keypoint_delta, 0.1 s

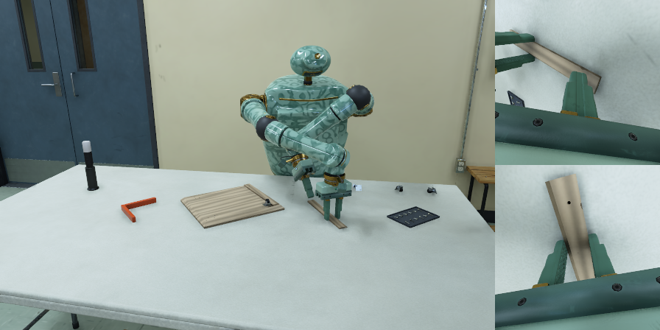R 277 565 1182, 0 100 0, -95 -1 -30, 30. L 223 541 1318, 22 79 -57, -20 61 76, 0. Base. Camera 578, -1 30 95, 100 2 0

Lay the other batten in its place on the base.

R499491500495501499503501503 L523474506 B500500500
